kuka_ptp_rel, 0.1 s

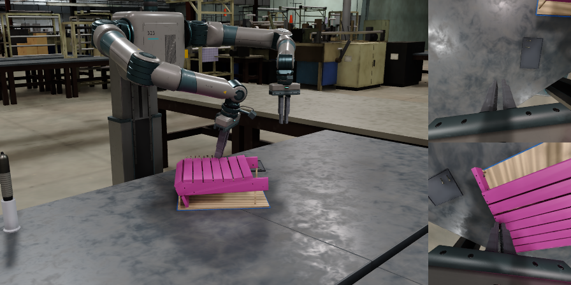R joints 76 16 -100 86 92 -84 -133, 538 -45 115, -28 -6 -96, 38 -92 -5, 6. L joints 82 65 -99 116 79 -76 24, 505 379 180, 0 0 -100, -48 -88 0, 12. Torso joints 807. Base. Camera 1766 -1172 582, -72 65 -24, 67 74 -1

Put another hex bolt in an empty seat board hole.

R: GRIP(0.0)
